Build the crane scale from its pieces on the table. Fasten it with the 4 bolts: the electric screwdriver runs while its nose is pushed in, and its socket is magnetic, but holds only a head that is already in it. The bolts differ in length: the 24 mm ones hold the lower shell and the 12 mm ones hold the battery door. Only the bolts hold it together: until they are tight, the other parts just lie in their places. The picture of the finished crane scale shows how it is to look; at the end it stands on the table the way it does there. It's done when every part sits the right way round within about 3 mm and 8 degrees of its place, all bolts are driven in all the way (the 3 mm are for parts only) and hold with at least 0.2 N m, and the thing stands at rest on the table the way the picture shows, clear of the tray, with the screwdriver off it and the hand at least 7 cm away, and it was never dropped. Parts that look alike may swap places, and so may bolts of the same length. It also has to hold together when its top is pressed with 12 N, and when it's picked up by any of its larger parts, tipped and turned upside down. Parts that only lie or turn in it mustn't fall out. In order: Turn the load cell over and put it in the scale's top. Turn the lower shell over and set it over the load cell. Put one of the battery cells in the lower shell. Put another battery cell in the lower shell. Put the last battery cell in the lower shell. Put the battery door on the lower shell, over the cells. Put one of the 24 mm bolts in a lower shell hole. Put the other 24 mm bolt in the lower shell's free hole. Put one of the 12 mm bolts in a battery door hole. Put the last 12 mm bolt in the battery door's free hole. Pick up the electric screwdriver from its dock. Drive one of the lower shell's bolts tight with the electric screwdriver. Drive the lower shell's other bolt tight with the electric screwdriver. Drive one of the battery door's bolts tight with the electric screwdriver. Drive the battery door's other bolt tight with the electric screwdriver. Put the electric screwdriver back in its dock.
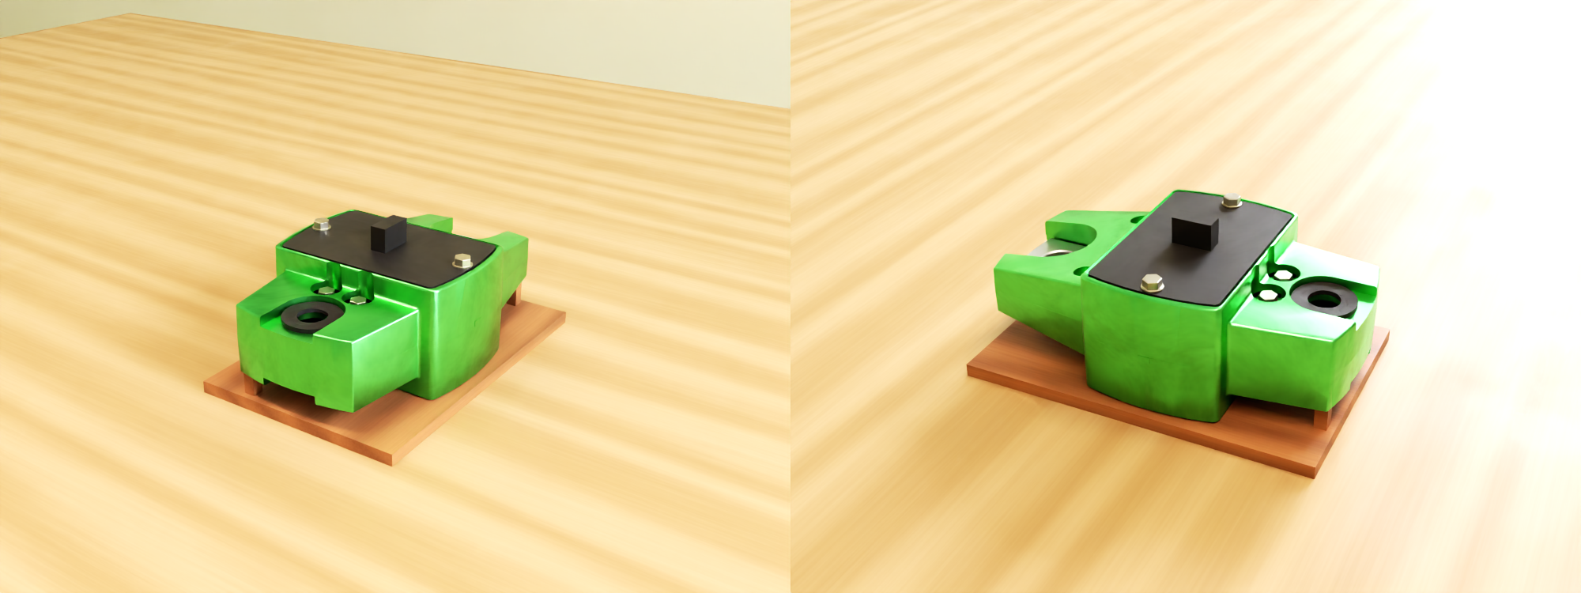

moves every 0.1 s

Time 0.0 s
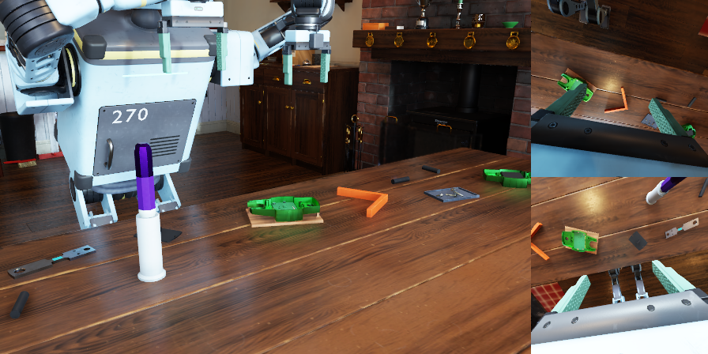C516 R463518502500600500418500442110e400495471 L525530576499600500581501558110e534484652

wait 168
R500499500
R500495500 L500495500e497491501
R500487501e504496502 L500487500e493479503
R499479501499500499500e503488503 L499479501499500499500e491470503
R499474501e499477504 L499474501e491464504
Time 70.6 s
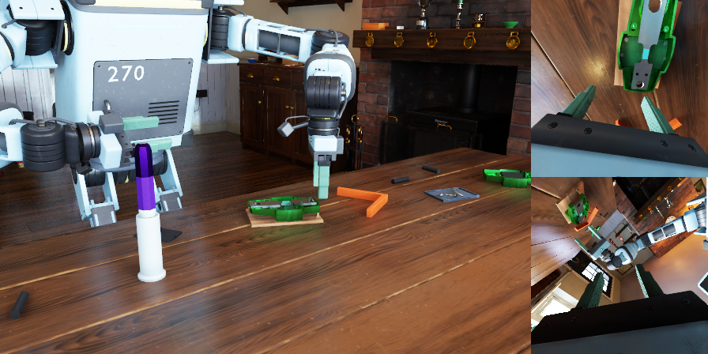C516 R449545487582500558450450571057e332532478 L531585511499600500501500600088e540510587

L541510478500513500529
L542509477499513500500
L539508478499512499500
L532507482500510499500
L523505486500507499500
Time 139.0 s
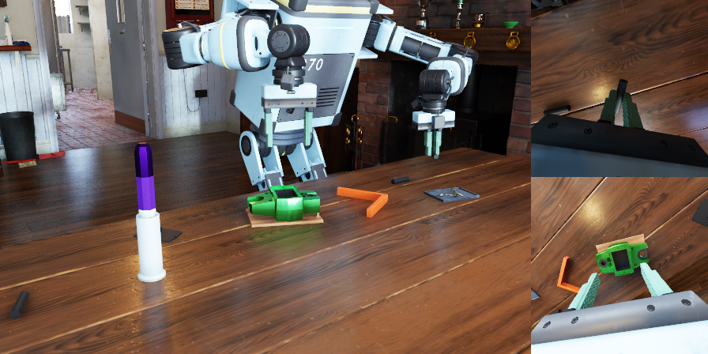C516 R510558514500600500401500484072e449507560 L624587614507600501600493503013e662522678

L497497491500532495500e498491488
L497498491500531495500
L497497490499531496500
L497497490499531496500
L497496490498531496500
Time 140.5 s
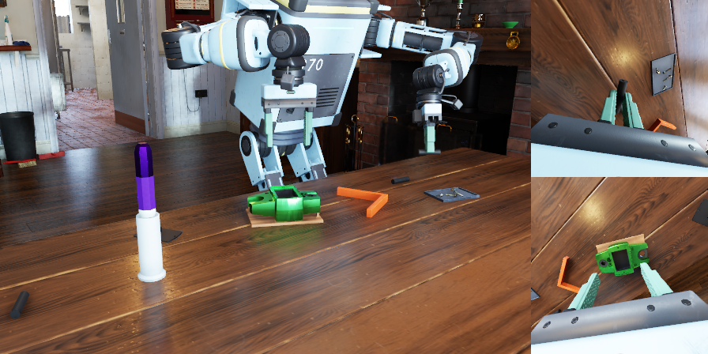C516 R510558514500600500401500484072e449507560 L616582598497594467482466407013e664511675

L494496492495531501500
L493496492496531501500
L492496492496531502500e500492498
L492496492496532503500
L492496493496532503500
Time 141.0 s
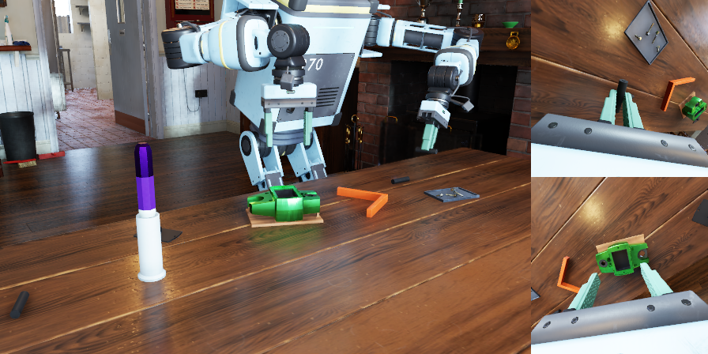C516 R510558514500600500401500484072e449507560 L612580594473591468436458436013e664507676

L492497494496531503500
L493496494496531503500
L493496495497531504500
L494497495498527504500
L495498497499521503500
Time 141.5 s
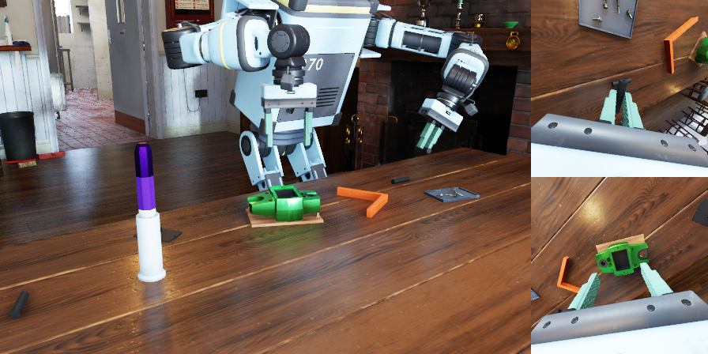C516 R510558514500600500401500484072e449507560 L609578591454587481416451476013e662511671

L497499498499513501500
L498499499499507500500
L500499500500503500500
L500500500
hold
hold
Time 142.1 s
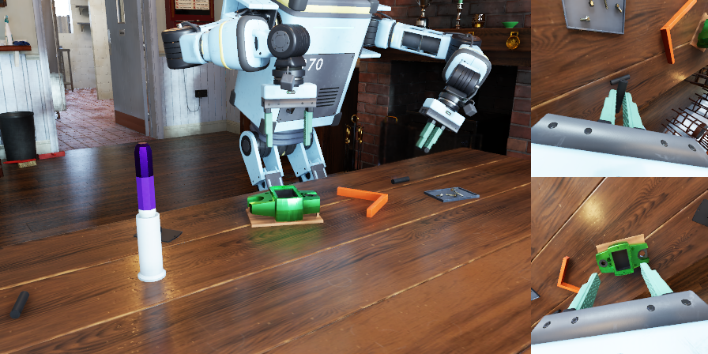C516 R510558514500600500401500484072e449507560 L608578591451586487414450488013e660513669

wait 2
B500499500
B500497500
B500494500
L500500500500501500500 B500491500
B500488500
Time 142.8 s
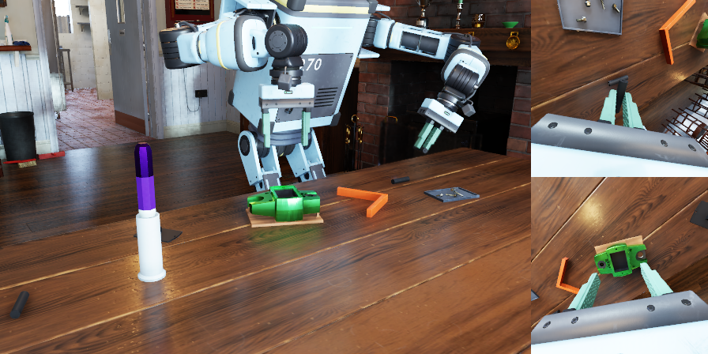C516 R509558513500600500401500484072e447507559 L606578590451586487414450488013e658513667

L500500499500500500500 B500486500
B500483500
L499500500 B500481500
L499500500 B500478500
B500476499
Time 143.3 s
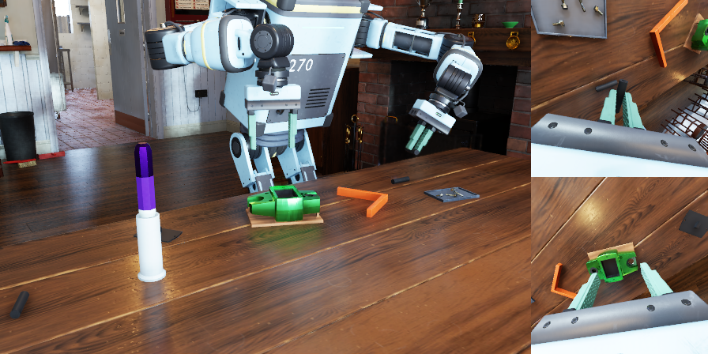C516 R501558508500600500401500484072e439507553 L598578584451586487414450488013e650513662

B500474499
B500472500
B500470500
B500468500
B500467500
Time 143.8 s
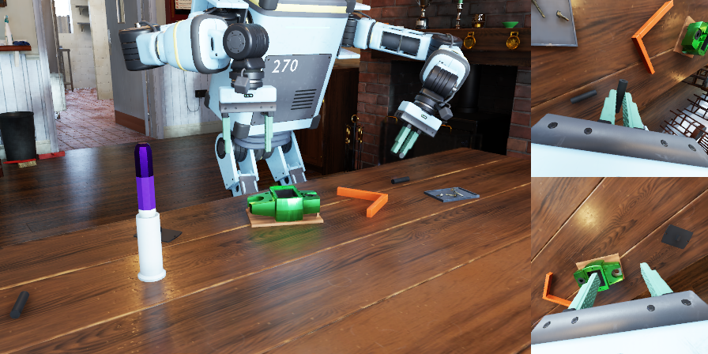C516 R488558498500600500401500484072e426507544 L585578575451586487414450488013e637513652

B500465500
B500464499
B500463499
B500462500
B500461500
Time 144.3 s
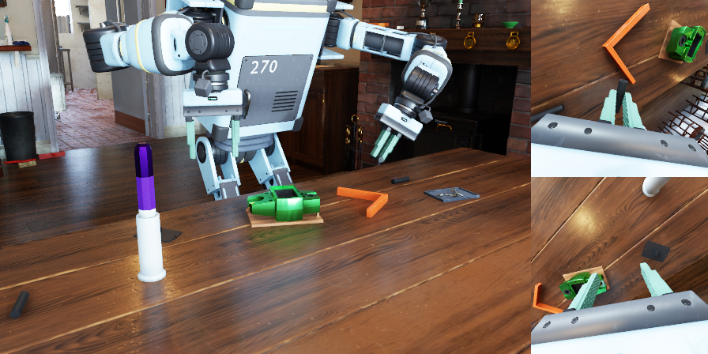C516 R471558487500600500401500484072e409507533 L569578563451586487414450488013e621513641

B500461500
B500461499
B500461499
B500460500
B500460500
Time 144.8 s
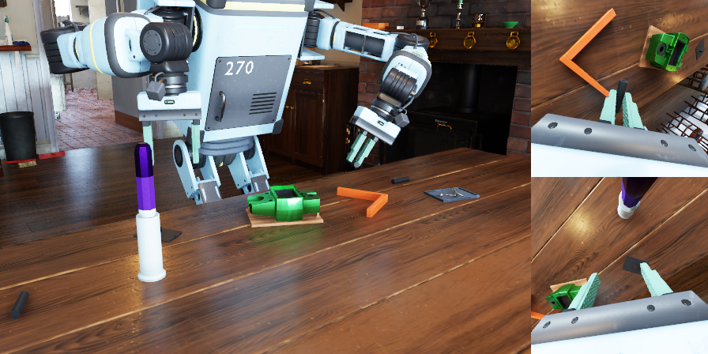C516 R453558475500600500401500484072e391507521 L551578550451586487414450489013e603513628

B500461500
B500462500
B500463500
B500464499
B500465499
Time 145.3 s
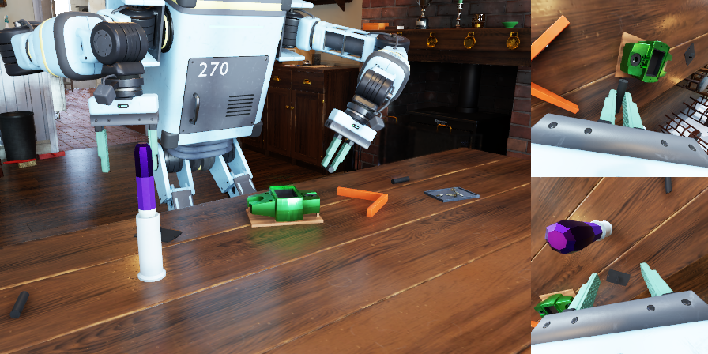C516 R436558463500600500401500484072e374507509 L534578538451586488414450489013e586513616

B500466500
B500467500
B500469500
B500472500
B500474500
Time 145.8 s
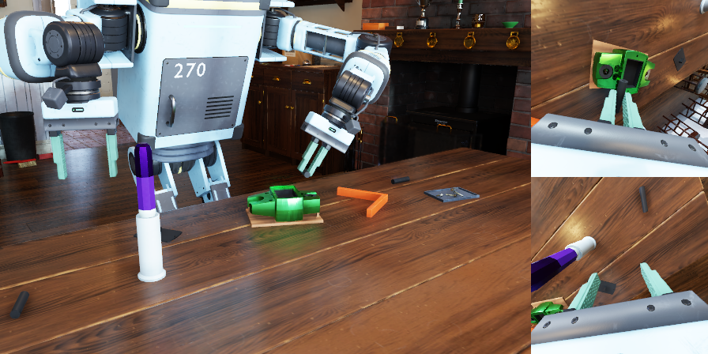C516 R421558452500600500401500484072e360507499 L519578528451586488414450489013e572513606

B500475499
B500477499
B500480500
B500482500
B500485500
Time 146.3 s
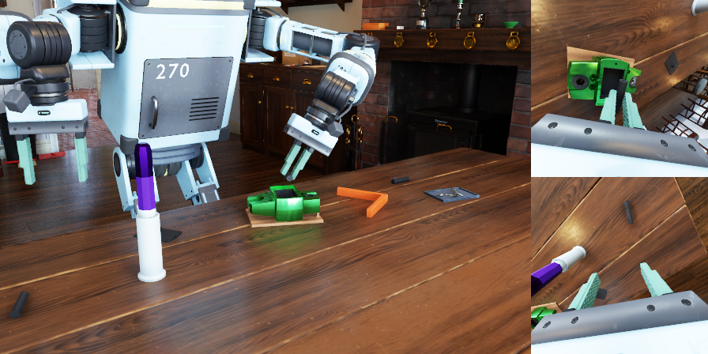C516 R411558446500600500401500485072e350507492 L509578521451586488414450489013e562513599

B500487500
B500490500
B500493500
B500496500
hold
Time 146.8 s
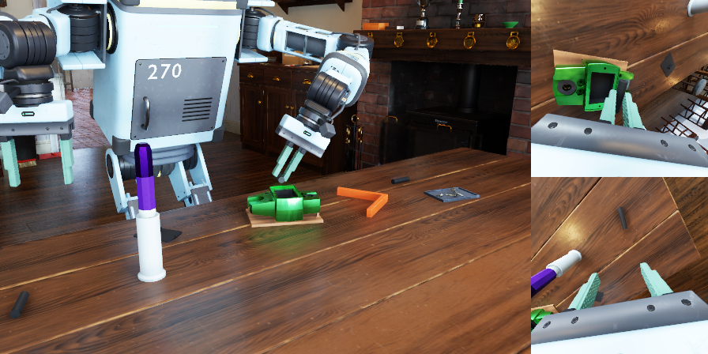C516 R407558443500600500401500485072e346507489 L505578518451586488414450489013e558513596

hold
hold
hold
hold
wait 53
L500504500499500500500
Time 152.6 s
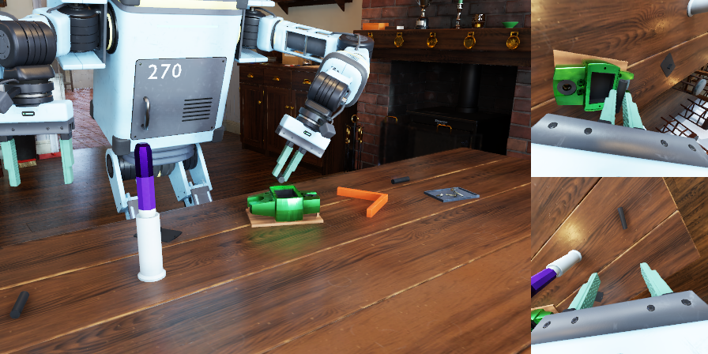C516 R407558443500600500401500485072e346507489 L506578518451586487414450489013e558513596

L501509500498500500500
L502514501497500499500
L502516501497499499500
L501514501498499500500
L501510500
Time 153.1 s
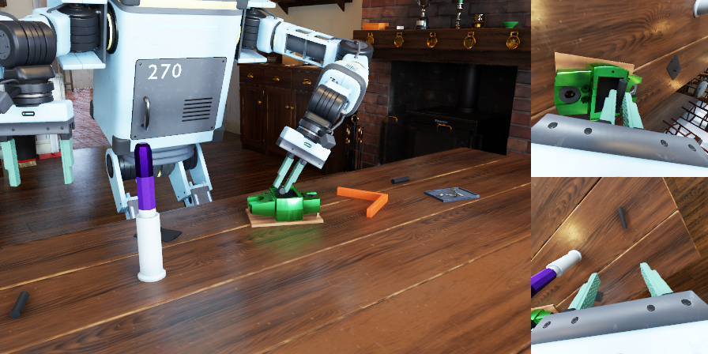C516 R407558443500600500401500485072e346507489 L506585519451586483414450490013e558517598

L500507501501500500500
L499504502502500500500
L499502502503500500500
L500502501505500501500
L499503500505500501500
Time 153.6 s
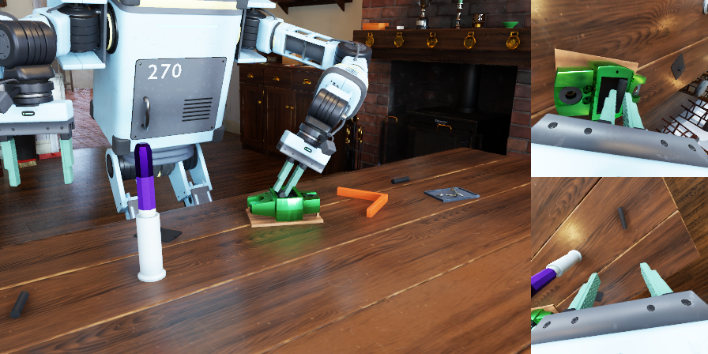C516 R407558443500600500401500485072e346507489 L506587520451586489415450487013e557518596

L499504500505500501500
hold
hold
hold
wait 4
L500500500500500500515
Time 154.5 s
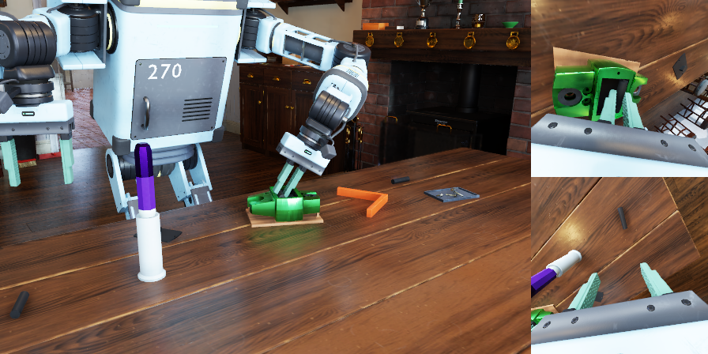C516 R407558443500600500401500485072e346507489 L506588520450586491415450486013e556518595

L500500500500500500506
hold
hold
hold
hold
L500498500
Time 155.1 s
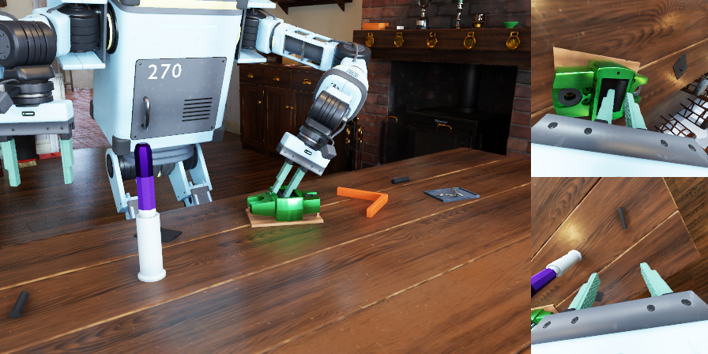C516 R407558443500600500401500485072e346507489 L506588520450586492415450486019e556519595

L501492501
L503486502501500497500e504486499
L504485504502500490500
L503487506503500483500
L502488509504501477500
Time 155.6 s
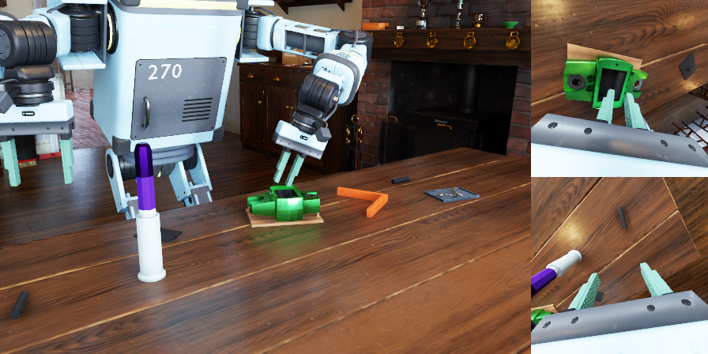C516 R407558443500600500401500485072e346507489 L507581522467594495407467484019e557510593

L502488510505501475500
L502489509504500479500
L502492506503500483500e491479485
L502495504502500489500
L501497502501500494500
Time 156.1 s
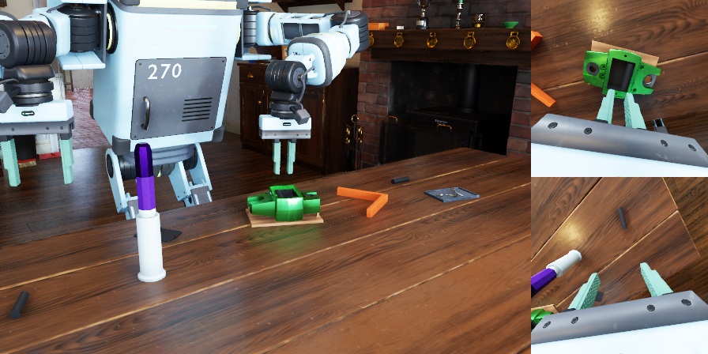C516 R407558443500600500401500485072e346507489 L508577526498600500401498484019e553498585

L500499502
hold
hold
hold
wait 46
L500500500500500500511
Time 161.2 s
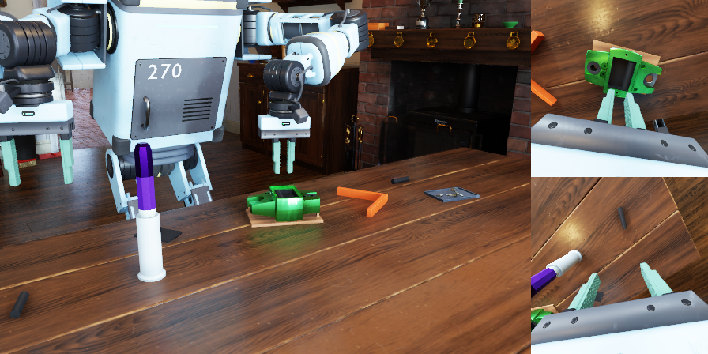C516 R407558443500600500401500485072e346507489 L508577526499600500401499484019e552498584

L506501505500496500500
L514503511500490500500
L524507519500483500500
L532509525500478500500
L536509528500475500500e519501535
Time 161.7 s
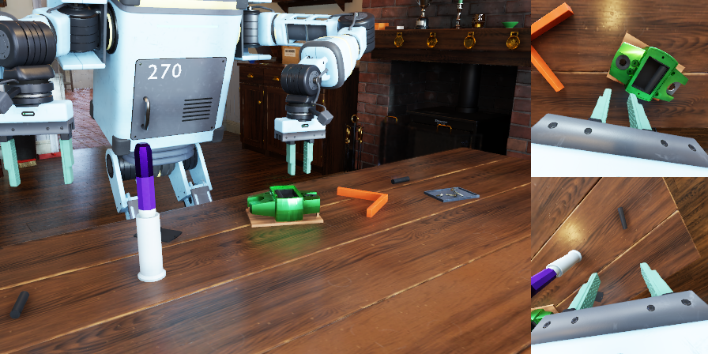C516 R407558443500600500401500485072e346507489 L520580535499600500410499457030e559499594

L537509528500474500500
L537509527500474500500
L537509528501474500500
L537508528500474500500e511500536
L538508528500474500500
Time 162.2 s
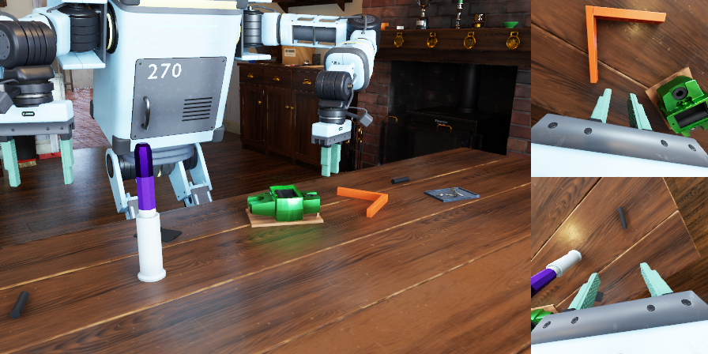C516 R407558443500600500401500485072e346507489 L541584550499600500442499419030e567500614

L538508529500474500500
L538509530501474500500
L537509529500474500500
L536508528500475499500
L536508528500475499500e501499528
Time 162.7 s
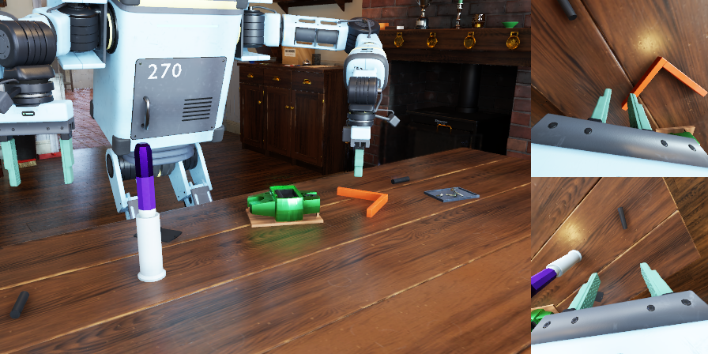C516 R407558443500600500401500485072e346507489 L561589566500600500487500401030e569502634

L537509529500474500500
L537508529500474500500
L537506528500474500500
L532507525501477500500
L527507521501482500500
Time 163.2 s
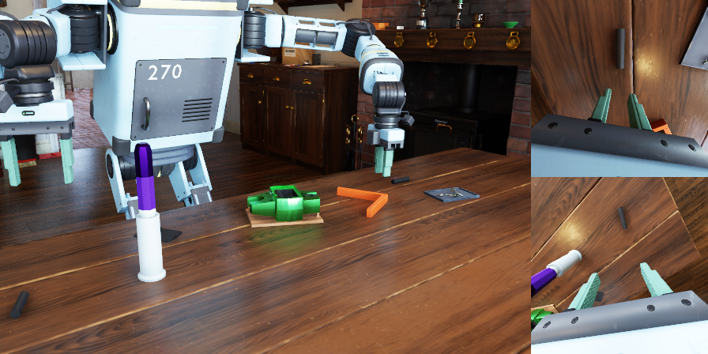C516 R407558443500600500401500485072e346508489 L579593579499600500530500405030e569502647

L519505514500487500500
L511502508500492500500e499497503
L505500503
L502500500500499499500
hold
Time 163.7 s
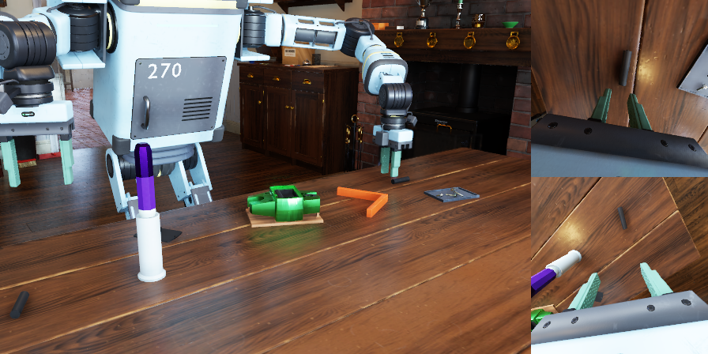C516 R407558443500600500401500485072e346507489 L585594584500600500543500410030e568502649

hold
hold
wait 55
L503500501500499500496
L512503507500497500500
L521505511500495500500
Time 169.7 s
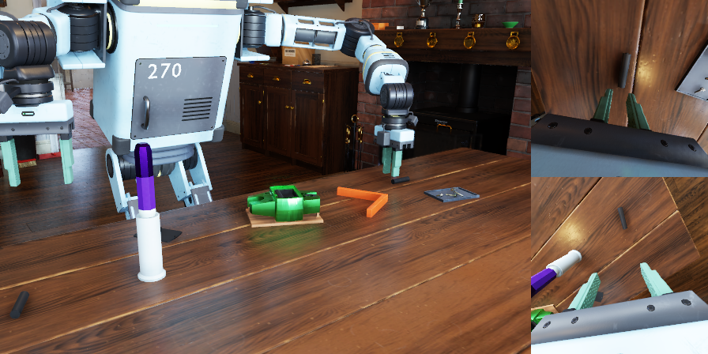C516 R407558443500600500401500485072e346507489 L587595585500600500545500411026e568502650

L522507511500494500500
L517508509500495500500
L509511505
L503511501
L501507500
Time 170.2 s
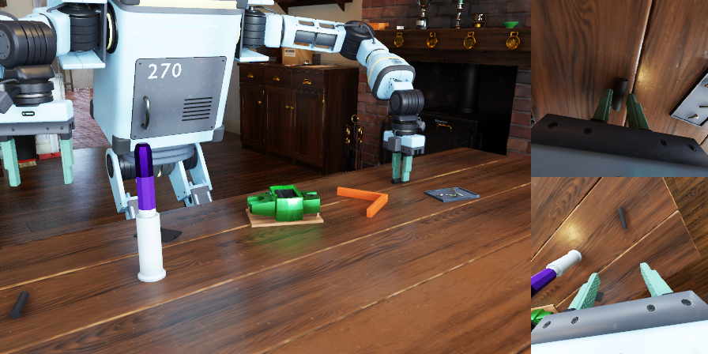C516 R407558443500600500401500485072e346507489 L594600588500600500551500414026e568504649

hold
hold
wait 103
L500501500500500500484
hold
hold
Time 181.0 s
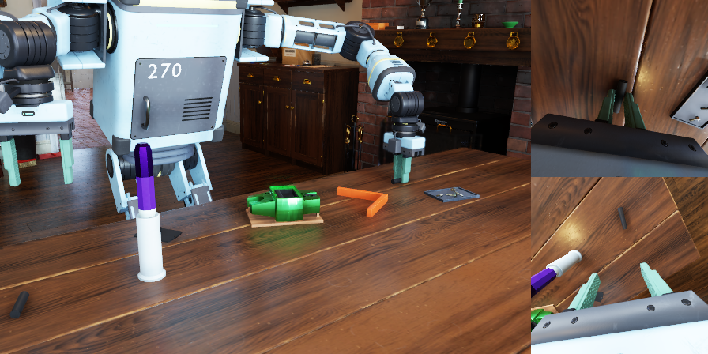C516 R407558443500600500401500485072e346507489 L594600588500600500551500414013e568505649

L500500500500500500495
hold
L500500500500500500495
L500499500
L500493500
L500486500
L497479498500501500500
